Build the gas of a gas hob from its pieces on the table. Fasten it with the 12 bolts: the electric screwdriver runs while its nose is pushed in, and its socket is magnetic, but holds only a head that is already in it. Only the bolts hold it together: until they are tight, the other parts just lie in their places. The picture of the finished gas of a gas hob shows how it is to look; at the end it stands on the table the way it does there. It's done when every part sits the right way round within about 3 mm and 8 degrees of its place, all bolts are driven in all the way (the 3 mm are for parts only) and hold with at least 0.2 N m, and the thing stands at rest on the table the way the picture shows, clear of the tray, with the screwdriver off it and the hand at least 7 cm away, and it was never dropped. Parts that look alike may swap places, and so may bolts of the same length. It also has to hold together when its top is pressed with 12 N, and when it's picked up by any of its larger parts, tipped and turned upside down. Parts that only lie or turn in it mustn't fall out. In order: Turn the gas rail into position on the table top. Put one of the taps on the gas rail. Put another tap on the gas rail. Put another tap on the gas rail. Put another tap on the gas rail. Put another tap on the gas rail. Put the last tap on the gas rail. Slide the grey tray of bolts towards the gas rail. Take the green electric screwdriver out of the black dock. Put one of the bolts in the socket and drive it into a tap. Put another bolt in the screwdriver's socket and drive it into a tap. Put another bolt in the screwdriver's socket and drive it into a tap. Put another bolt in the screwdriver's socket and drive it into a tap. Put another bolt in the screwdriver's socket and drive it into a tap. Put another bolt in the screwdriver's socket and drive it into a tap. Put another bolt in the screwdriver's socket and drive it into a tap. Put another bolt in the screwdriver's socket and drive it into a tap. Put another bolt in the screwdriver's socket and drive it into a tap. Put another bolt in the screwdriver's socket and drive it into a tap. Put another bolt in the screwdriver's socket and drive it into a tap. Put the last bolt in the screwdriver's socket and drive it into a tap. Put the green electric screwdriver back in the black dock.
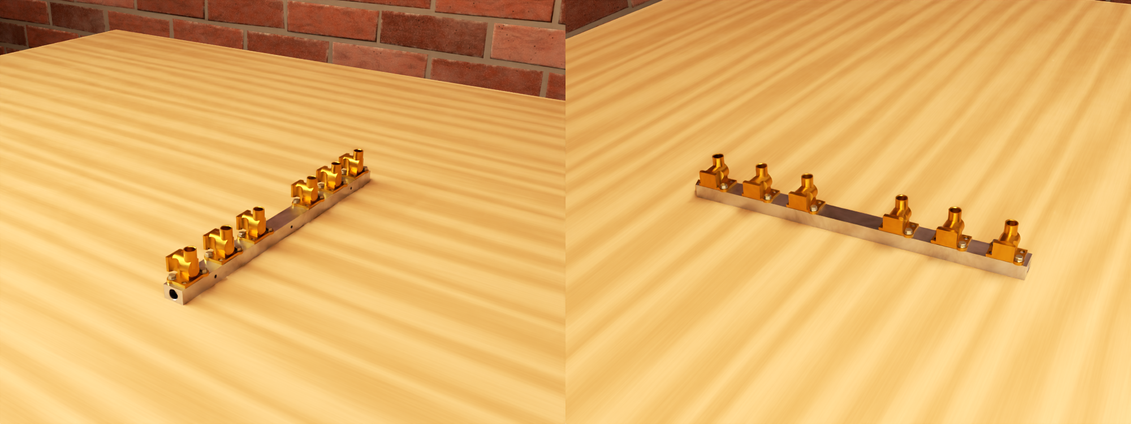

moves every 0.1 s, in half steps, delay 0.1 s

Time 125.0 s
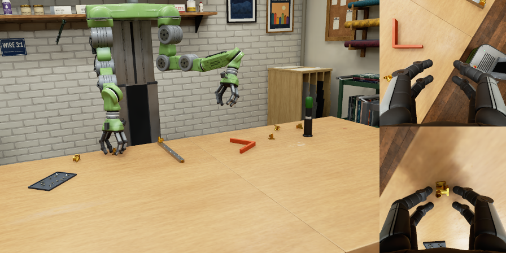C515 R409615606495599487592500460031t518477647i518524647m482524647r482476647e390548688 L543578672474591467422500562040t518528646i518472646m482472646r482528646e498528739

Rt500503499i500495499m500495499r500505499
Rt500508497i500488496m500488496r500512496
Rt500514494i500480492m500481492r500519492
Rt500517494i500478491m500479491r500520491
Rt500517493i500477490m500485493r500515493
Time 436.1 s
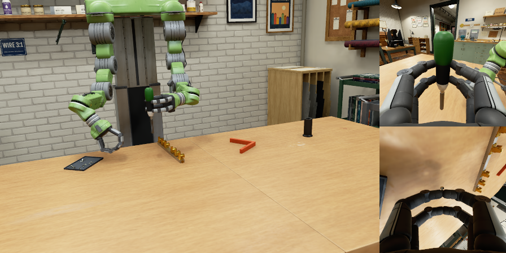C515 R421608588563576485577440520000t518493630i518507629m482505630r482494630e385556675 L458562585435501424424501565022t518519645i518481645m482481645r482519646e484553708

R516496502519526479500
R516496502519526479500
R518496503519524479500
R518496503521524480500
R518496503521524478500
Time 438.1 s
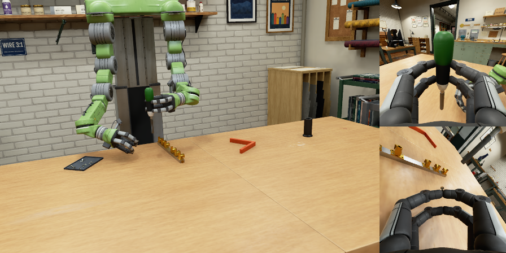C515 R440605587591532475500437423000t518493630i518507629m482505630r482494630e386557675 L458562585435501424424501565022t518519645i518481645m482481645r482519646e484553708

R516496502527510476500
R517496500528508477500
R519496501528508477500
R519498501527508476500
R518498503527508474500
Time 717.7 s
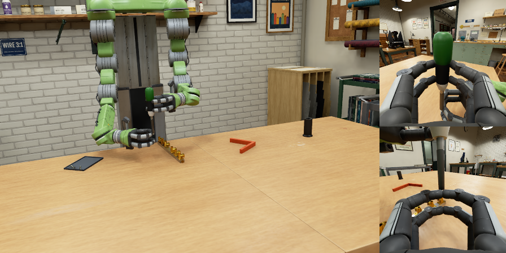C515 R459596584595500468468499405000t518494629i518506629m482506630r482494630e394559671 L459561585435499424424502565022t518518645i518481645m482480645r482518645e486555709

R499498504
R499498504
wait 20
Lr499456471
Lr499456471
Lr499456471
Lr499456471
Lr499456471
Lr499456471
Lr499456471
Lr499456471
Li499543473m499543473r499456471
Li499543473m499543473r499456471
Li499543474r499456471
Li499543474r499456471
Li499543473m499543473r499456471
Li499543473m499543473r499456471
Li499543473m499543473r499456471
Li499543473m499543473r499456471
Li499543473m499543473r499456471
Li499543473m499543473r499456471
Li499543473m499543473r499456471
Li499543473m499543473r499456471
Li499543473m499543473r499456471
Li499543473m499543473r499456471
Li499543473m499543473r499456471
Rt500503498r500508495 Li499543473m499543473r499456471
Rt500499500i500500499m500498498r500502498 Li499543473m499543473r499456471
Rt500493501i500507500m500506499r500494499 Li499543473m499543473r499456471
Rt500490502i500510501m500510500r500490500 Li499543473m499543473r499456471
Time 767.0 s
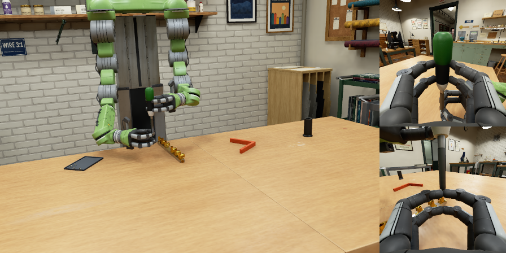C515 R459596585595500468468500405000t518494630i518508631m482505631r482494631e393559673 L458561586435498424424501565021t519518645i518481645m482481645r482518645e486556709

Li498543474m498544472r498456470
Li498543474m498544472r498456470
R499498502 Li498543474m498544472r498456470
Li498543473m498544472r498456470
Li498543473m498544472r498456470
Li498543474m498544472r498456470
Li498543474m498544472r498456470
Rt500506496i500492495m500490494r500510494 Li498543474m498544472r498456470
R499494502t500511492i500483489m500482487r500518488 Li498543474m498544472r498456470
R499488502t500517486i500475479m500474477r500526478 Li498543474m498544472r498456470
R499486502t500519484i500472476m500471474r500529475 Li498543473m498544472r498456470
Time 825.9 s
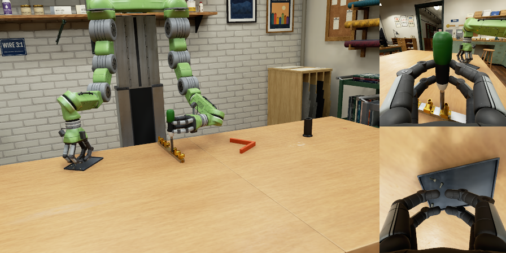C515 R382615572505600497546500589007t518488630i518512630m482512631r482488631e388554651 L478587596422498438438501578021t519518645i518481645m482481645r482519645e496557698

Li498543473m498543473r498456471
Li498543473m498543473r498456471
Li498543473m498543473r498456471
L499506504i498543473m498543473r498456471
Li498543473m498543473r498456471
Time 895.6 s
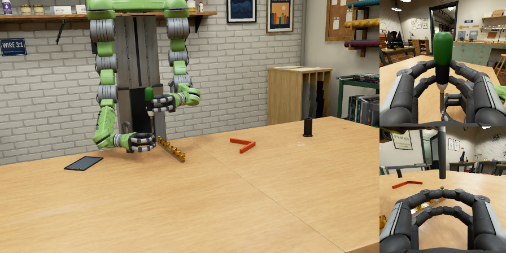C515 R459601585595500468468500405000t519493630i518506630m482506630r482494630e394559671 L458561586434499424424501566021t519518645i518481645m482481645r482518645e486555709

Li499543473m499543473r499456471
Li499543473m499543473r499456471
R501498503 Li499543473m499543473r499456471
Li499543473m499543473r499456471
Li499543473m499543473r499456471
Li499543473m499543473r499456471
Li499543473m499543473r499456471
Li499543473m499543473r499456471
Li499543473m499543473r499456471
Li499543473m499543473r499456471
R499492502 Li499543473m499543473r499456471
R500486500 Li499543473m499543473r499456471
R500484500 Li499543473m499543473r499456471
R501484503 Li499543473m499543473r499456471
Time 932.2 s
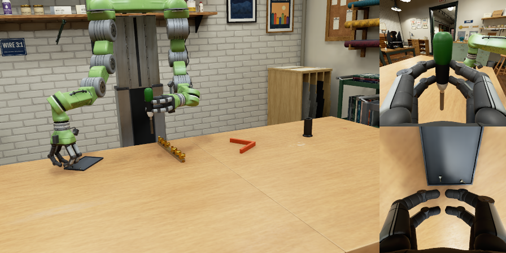C515 R373614560498600494596500471008t518488630i518512631m482512630r482488631e385546640 L458562586434498425425501566021t519518645i518481645m482481645r482518645e486555709

Li499544471m499544471r499457473
Li499544471m499544471r499457473
Li499544471m499544471r499457473
Li499544471m499544471r499457473
Li499544471m499544471r499457473
Li499544471m499544471r499457473
Li499544471m499544471r499457473
Li499544471m499544471r499457473
Li499544471m499544471r499457473
Li499544471m499544471r499457473
Li499544471m499544471r499457473
Li499544470m499544471r499457473
Li499544470m499544471r499457473
Li499544471m499544471r499457473
Li499544471m499544471r499457473
Li499544471m499544471r499457473
Li499544470m499544471r499457473
Li499544470m499544471r499457473
Li499544471m499544471r499457473
Li499544471m499544471r499457473
Rt500501500i500499500m500499500r500501500 Li499544471m499544471r498457473
R501502509497502501500i500497499m500498499r500502499 Li499544470m499544471r498457473
R500510515496504500500t500503498i500494497m500495497r500505497 Li499544470m499544471r498457473
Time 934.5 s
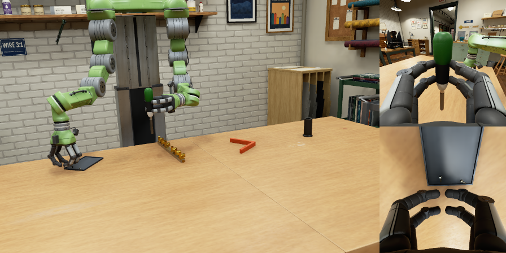C515 R373614560498600494596500471007t518489630i518512631m482512630r482488631e385546640 L458562586434498425425501566021t519518645i518481645m482481645r482518645e486554709

R501514520493504502500t500505497i500492495m500493496r500507496 Li499544470m499544471r498457473
R499514519493504502500i500493496m500493496r500507496 Li499544471m499544471r498457473
R500514515495502502500t500504499m500495498r500505498 Li499544471m499544471r498457473
R502514507i500496499m500496499r500504499 Li499544470m499544471r498457473
R502508501m500496499r500505499 Li499544470m499544471r498457473
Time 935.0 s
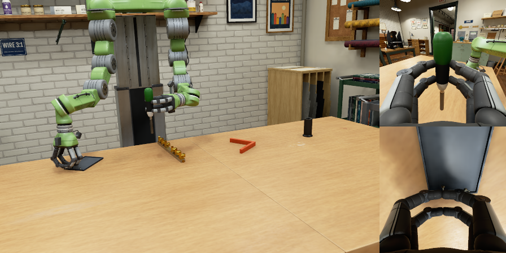C515 R372618564496599490595500469000t518493628i518505627m482506627r482494628e386549646 L458562586434498425425501566021t519518645i518481645m482481645r482518645e486554709

R502502501t500503499i500495499m500495499 Li499544470m499544471r498457473
R504498506t500504499i500495498r500505498 Li499544471m498544471r498457473
R509498514m500494498r500506498 Li499544471m498544471r498457473
R511496517t500504498i500494497m500494497r500506497 Li498544470m498544471r498457473
R511496515t500504498 Li498544470m498544471r498457473
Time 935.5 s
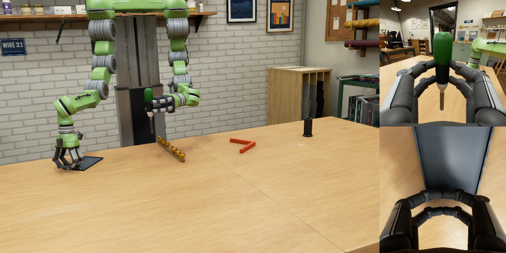C515 R374619565496599490595500469000t518493630i518505629m482506629r482494629e387550647 L458562585434498425425501566021t519518645i518481645m482481645r482518645e486554709

R509496510m500493497r500507497 Li498544470m498544471r498457473
Li498544471m498544471r498457473
R499490502t500505498 Li498544471m498544471r498457473
R498478499501502498500m500493496r500507496 Li498544470m498544471r498457473
R495472496503512499500t500503498i500495498m500495497r500505497 Li498544470m498544471r498457473
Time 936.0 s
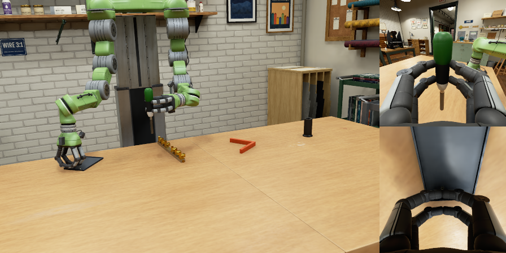C515 R375617566497599490595500468000t518494630i518505629m482506630r482494630e387550649 L458562585434498425425501566021t519518645i518481645m482481645r482518645e486554709

R490476492505522498500t500501500i500498500m500498499r500502499 Li498544470m498544471r498457473
R490484492507524498500t500495500i500505501m500505500r500495500 Li498544470m498544471r498457473
R491490494505520498500t500494501i500507501m500506501r500494501 Li498544471m498544471r498457474
R494496498503512499500t500496500 Li498544471m498544471r498457474
R497498501t500498500 Li498544471m498544471r498457473
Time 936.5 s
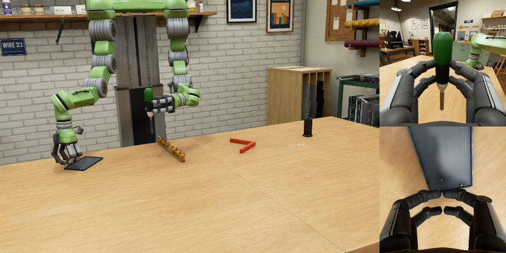C515 R373613564497600494588500453005t518489631i518510630m482510630r482490630e386547644 L458562585434498425425501566021t519518645i518481645m482481645r482519645e486554709

Ri500501500 Li498544471m498544471r498457473
Li498544471m498544471r498457473
Li498544471m498544471r498457473
Li498544471m498544471r498457473
Li498544471m498544471r498457473
Li498544471m498544471r498457473
Li498544471m498544471r498457473
Li498544471m498544471r498457473
Li498544471m498544471r498457473
Li498544471m498544471r498457473
Li498544471m498544471r498457473
Li498544471m498544471r498457473
Li498544471m498544471r498457473
R501498503 Li498544471m498544471r498457473
R503506510500506500500 Li498544471m498544471r498457473
R504516517500514500500 Li498544471m498544471r498457473
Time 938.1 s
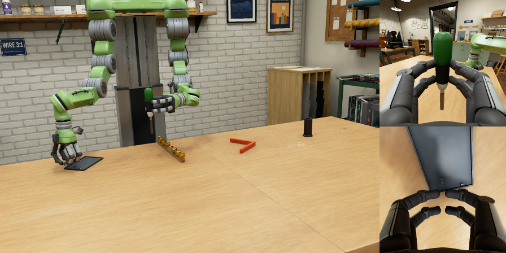C515 R373613564497600495588500452008t518488630i518512631m482512631r482488631e386547644 L458562586434498425425501566021t519518645i518481645m482481645r482519645e486554709

R505524519500516500500 Li498544471m498544471r498457473
R505524515500512500500 Li498544471m498544471r498457473
R503522510500506500500 Li498544471m498544471r498457473
R502520505 Li498544471m498544471r498457473
Li498544471m498544471r498457473
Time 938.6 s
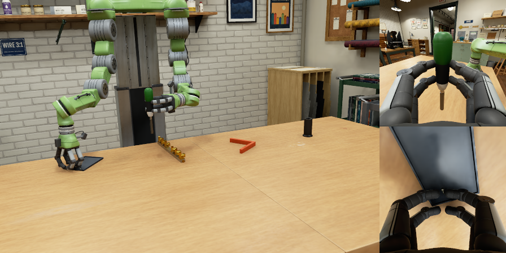C515 R373620567496600496583500444008t518488630i518512630m482512631r482488631e387549646 L458562586434498425425501566021t519518645i518481645m482481645r482519645e486554709

R500506504 Li498544471m498544471r498457473
R500506504 Li498544471m498544471r498457473
Rt500499502i500501502 Li498544471m498544471r498457473
Li498544471m498544471r498457473
Li498544471m498544471r498457473
Rt500499502 Li498544471m498544471r498457473
Rt500503501i500497501m500495500r500505500 Li498544471m498544471r498457473
Rt500504501i500496501 Li498544471m498544471r498457473
Rm500495500r500505500 Li498544471m498544471r498457473
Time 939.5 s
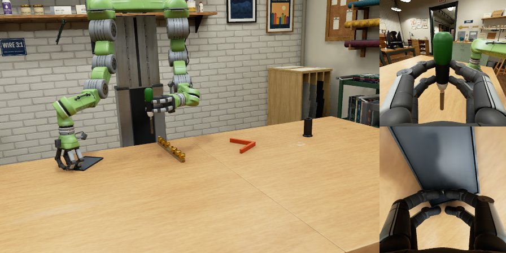C515 R373620567497600495583500444004t518490630i518510630m482510631r482490631e387549646 L458562586434498425425501566021t519518645i518481645m482481645r482519645e486554709

Rt500503501i500496501m500495500r500505500 Li498544471m498544471r498457473
Rt500503501i500496501 Li498544471m498544471r498457473
Rt500499501i500500501m500499499r500502499 Li498544471m498544471r498457473
R500504504t500500499i500497498m500496496r500504496 Li498544471m498544471r498457473
R500500504t500501498i500496497m500494495r500506495e500510504 Li498544471m498544471r498457473
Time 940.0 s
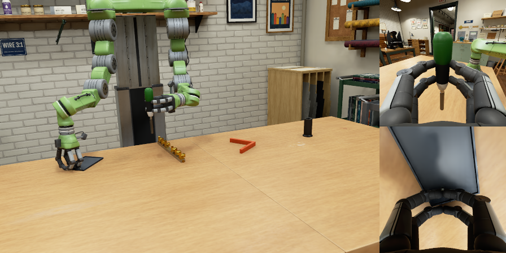C515 R373620567497600495583500444000t518493630i518507630m482507632r482494632e387549646 L458562586434498425425501566021t519518645i518481645m482481645r482519645e486554709

R500490504t500502499i500495498 Li498544471m498544471r498457473
R500480504t500503499m500494497r500506497 Li498544471m498544471r498457473
R501472503i500495498m500493497r500507497 Li498544471m498544471r498457473
R503476503t500504497i500494496m500492496r500508496 Li498544471m498544471r498457473
R504480501t500505497i500493495m500491495r500509495 Li498544471m498544471r498457473
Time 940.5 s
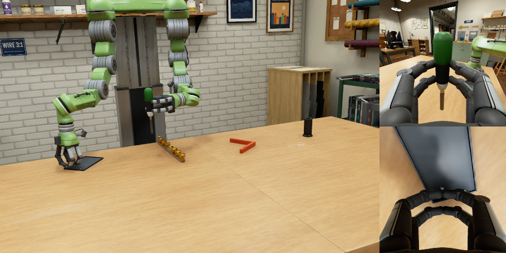C515 R373616567497600495583500444000t518493630i518506630m482506630r482494630e387550647 L458562586434498425425501566021t519518645i518481645m482481645r482519645e486555709

Li498544471m498544471r498457473
Li498544471m498544471r498457473
R499498502 L501498503i498544471m498544471r498457473
Li498544471m498544471r498457473
Li498544471m498544471r498457473
Li498544471m498544471r498457473
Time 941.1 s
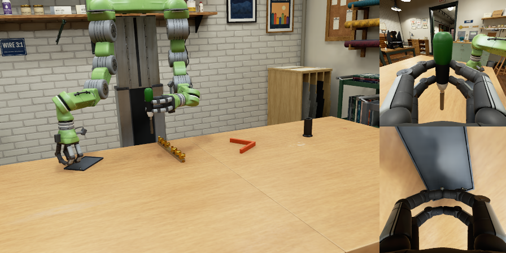C515 R374615567497600495583500444000t518493630i518506630m482506630r482494630e387549647 L458562586434498425425501566021t519518645i518481645m482481645r482519645e486555709

Li498544471m498544471r498457473
Li498544471m498544471r498457473
Li498544471m498544471r498457473
R501492503 Li498544471m498544471r498457473
R505478504499502497500 Li498544471m498544471r498457473
R515472506499506491500 Li498544471m498544471r498457473
R531480510498512482500 Li498544471m498544471r498457473
R542490514499518474500 Li498544471m498544471r498457473
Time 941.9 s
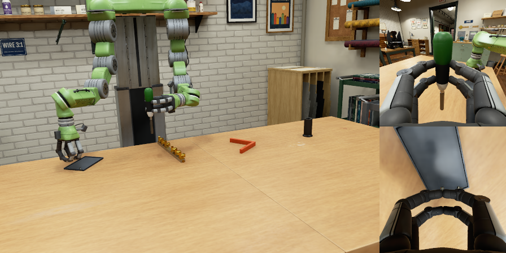C515 R376611568501600495581496441000t518493630i518506630m482506630r482494630e387549647 L458562586434498425425501566021t519518645i518481645m482481645r482519645e486555709

R544494515501522470500 Li498544471m498544471r498457473
R544494515501522470500 Li498544471m498544471r498457473
R543494517499522470500 Li498544471m498544471r498457473
R543494517500522468500 Li498544471m498544471r498457473
R545496516500522468500i500492495 Li498544471m498544471r498457473
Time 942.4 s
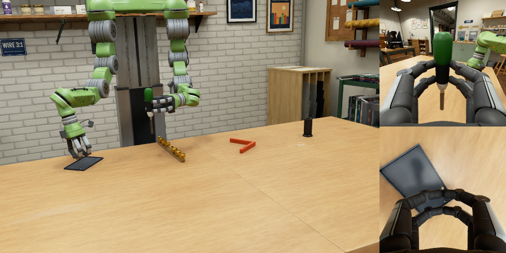C515 R388610571525596492564477427000t518493630i518506630m482506630r482494630e386549652 L458562586434498425425501566021t519518645i518481645m482481645r482519645e486555709

R545496516500520468500 Li498544471m498544471r498457473
R547496516500520468500 Li498544471m498544471r498457473
R547496516502520468500 Li498544471m498544471r498457473
R547498516502520468500 Li498544471m498544471r498457473
R547496516503520469500 Li498544471m498544471r498457473
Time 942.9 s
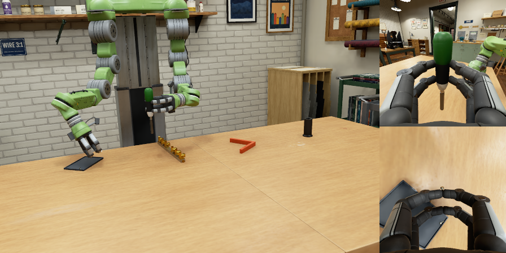C515 R401609575549586486541463417000t518493630i518506630m482506630r482494630e386551658 L458562586434498425425501566021t519518645i518481645m482481645r482519645e486555709

R547496516504520467500 Li498544471m498544471r498457473
R550496515504518467500 Li498544471m498544471r498457473
R549496517507516466500 Li498544471m498544471r498457473
R550496515507514466500t500504498 Li498544471m498544471r498457473
R548496514507514466500 Li498544471m498544471r498457473
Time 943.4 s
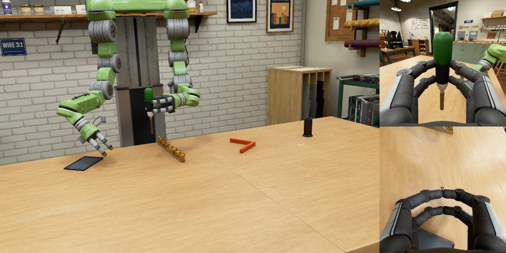C515 R414607578569569480515459410000t518493630i518506630m482506630r482494630e388553665 L458562586434498425425501566021t519518645i518481645m482481645r482519645e486555709

R548496514509514467500 Li498544471m498544471r498457473
R549496517509514465500 Li498544471m498544471r498457473
R551496518509512465500 Li498544471m498544471r498457473
R550494515511510466500 Li498544471m498544471r498457473
R548494514511508466500 Li498544471m498544471r498457473
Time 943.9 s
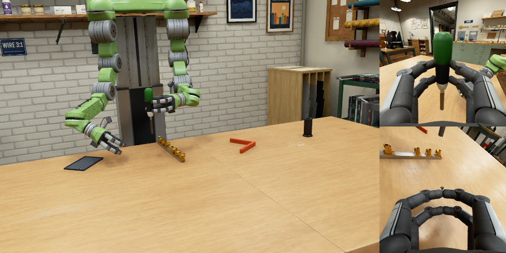C515 R428606581584548475492466406000t518493630i518506630m482506630r482494630e389555670 L458562586434498425425501566021t519518645i518481645m482481645r482519645e486555709

R544494513511508466500 Li498544471m498544471r498457473
R544496513512508464500 Li498544471m498544471r498457473
R548496514512508464500 Li498544471m498544471r498457473
R549498517513508466500 Li498544471m498544471r498457472
R549496517513508466500 Li498544471m498544471r498457472
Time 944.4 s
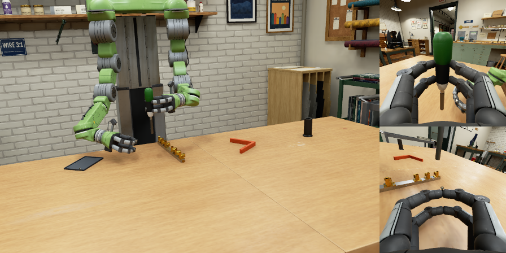C515 R440605584594523473477482404000t518493630i518506630m482506630r482494630e390557671 L458562586434498425425501566021t519518645i518481645m482481645r482519645e486555709

R549494513511508466500 Li498544471m498544471r498457473
R549494511510508469500 Li498544471m498544471r498457473
R546494507509506476500 Li498544471m498544471r498457473
R545492500505504487500 Li498544471m498544471r498457472
R539492494500502494500 Li498544471m498544471r498457472
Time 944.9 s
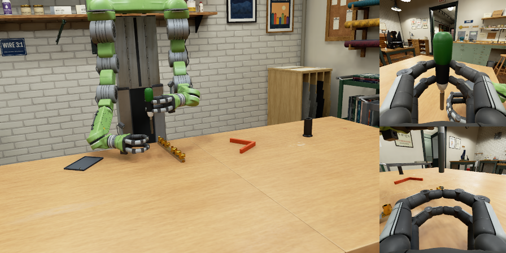C515 R453603586595501468468499405000t518493630i518506630m482506630r482494630e392559671 L458562586434498425425501566021t519518645i518481645m482481645r482519645e486555709

R530494495 Li498544471m498544471r498457472
R517494496 Lt501471485i498544471m498544471r498457473
Li498544471m498544471r498457473
R501498503 Li498544471m498544471r498457472
Lt500471485i498544471m498544471r498456472
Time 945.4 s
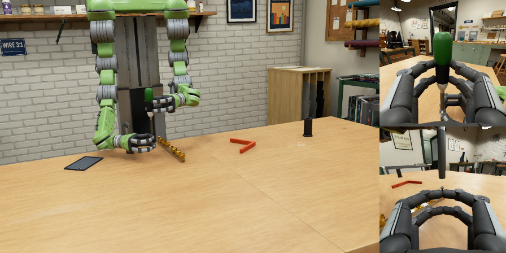C515 R459602585595500468468499405000t518493630i518506630m482506630r482494630e394559669 L458562586434498425425501566021t520518645i518481645m482481645r482519645e486555709

Li498544471m498544471r498456472
Li498544471m498544471r498456472
Li498544471m498544471r498456472
Li498544471m498544471r498456472
Li498544471m498544471r498456472
Li498544471m498544471r498456472
Li498544471m498544471r498456472
R499496502 Li498544471m498544471r498456472
R499490502 Li498544471m498544471r498456472
R499484502 Li498544471m498544471r498456472
R500482500 Li498544471m498544471r498456472
R499484502 Li498544471m498544471r498456472
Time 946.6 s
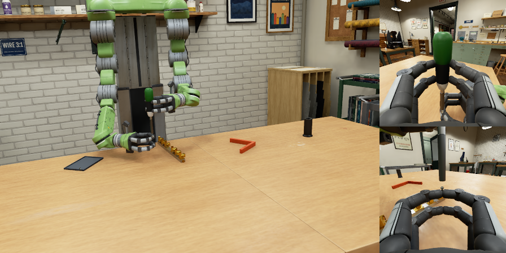C515 R459600585595500468468499405000t518493630i518506630m482506630r482494630e394559670 L458562586434498425425501566021t520518645i518481645m482481645r482519645e486555709

R500486500 Li498544471m498544471r498456472
R499488502 Li498544471m498544471r498456472
R501490503 Li498544471m498544471r498456472
R502490501 Lt499471485i498544471m498544471r498456472
Li498544471m498544471r498456472
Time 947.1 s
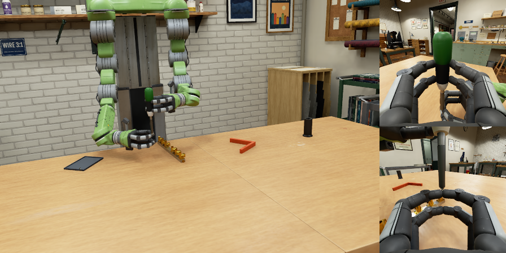C515 R459597585595500468468499405000t518493630i518506630m482506630r482494630e393559672 L458562586434498425425501566021t520518645i518481645m482481645r482519645e486555709

R502494501500500500500 Li498544471m498544471r498457472
R501496503 Lt500471485i498544471m498544471r498457472
Li498544471m498544471r498457472
R497498501 Li498544471m498544471r498457472
Li498544471m498544471r498457472
